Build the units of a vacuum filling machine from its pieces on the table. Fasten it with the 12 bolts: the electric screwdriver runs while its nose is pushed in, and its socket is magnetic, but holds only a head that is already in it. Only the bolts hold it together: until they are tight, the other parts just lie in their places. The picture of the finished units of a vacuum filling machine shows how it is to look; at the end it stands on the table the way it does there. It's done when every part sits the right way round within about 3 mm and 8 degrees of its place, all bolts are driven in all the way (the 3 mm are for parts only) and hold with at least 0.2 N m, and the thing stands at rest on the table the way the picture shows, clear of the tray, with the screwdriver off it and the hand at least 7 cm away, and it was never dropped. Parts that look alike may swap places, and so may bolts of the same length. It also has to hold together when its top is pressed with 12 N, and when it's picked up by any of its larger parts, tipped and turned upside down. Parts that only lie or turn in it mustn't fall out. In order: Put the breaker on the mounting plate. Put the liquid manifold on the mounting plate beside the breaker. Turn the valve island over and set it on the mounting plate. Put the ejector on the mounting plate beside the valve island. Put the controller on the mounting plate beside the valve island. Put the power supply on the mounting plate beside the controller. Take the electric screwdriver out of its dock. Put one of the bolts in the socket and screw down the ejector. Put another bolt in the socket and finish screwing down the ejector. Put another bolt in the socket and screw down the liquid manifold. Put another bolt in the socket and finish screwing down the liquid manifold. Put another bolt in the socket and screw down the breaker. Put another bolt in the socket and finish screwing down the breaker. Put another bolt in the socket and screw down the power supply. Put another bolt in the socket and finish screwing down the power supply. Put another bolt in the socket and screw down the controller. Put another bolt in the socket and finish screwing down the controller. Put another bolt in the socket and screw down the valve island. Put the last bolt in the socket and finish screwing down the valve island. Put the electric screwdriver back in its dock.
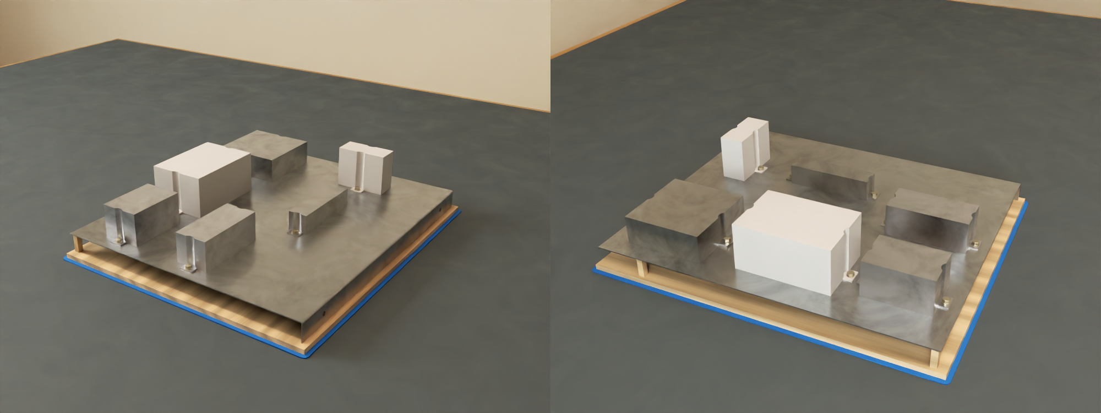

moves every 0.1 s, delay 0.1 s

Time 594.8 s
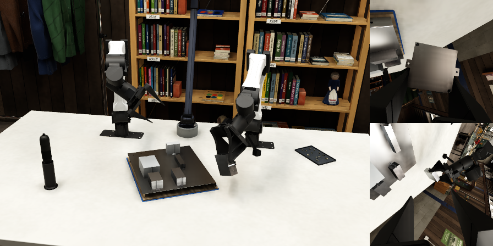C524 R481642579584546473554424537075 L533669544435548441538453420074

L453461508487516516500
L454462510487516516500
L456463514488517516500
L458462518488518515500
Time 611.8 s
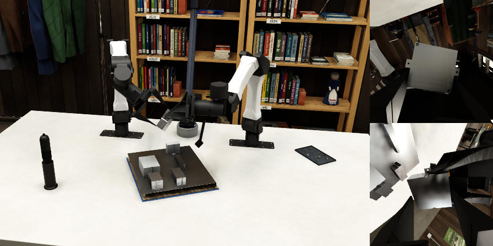C524 R484645579580551469559427534075 L486644578400498508494450414074

R500502499499500500500
R501501499
R503502499500500500500
R503502499
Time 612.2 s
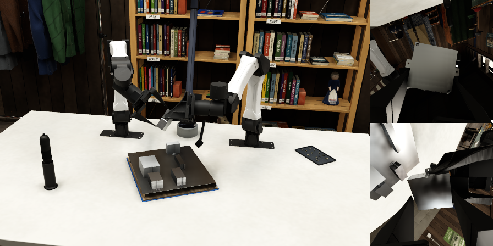C524 R484645579580550469559427534075 L486644578400498508494450414074

R503502499
R504502499500499499500
R506503498500498498500
R506503498500498497500
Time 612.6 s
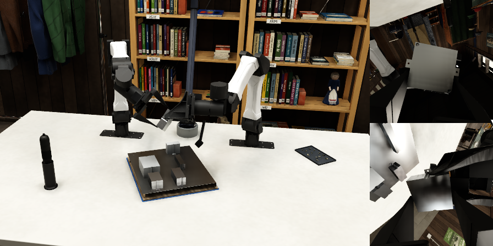C524 R486646578581550470558426535075 L486644578400498508494450414074

R506503498500499497500
R506503498500499497500
R506503498500498497500
R506502498500498497500
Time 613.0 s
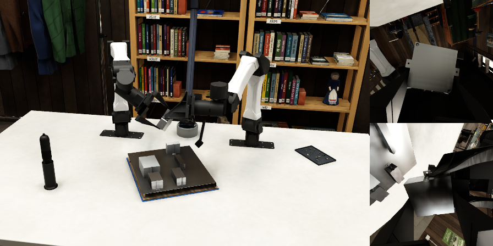C524 R488647578584547471555424536075 L486644578400498508494450414074

R504501499
hold
R501500500500500499500
hold
